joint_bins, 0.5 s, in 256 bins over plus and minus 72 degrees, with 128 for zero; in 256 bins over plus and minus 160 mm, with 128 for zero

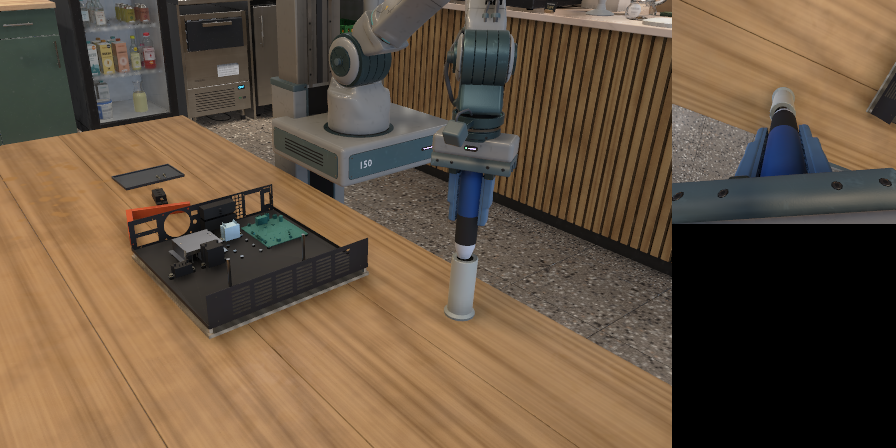R joints -4 49 -45 81 36 64 16, 611 -232 933, 1 0 -100, -89 -46 -1, 32. Torso joints 500. Base. Camera 1146 -868 1304, -72 54 -43, 59 81 0

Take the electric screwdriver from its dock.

127 121 124 120 123 140 132 0 128 128 128 128
